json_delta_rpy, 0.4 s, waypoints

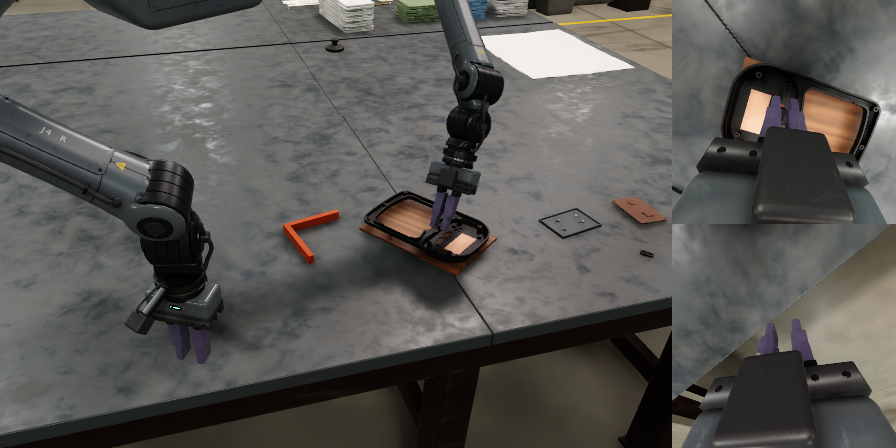R 381 -291 91, 0 0 -100, 86 51 0, 22. L 413 289 62, 10 -44 -89, -98 -22 0, 12. Base. Camera 985 -598 758, -58 59 -56, 71 71 0

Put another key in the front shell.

{"right": {"position": {"x": 0.2, "y": 0.1, "z": 0.1}}, "left": {"position": {"x": 1.3, "y": -1.7, "z": -14.9}, "rotation": {"roll": -0.3, "pitch": 0.4, "yaw": 0.0}, "grip": 0.10}, "base": {"forward": -0.1, "left": 0.1, "turn_left": 0.0}}
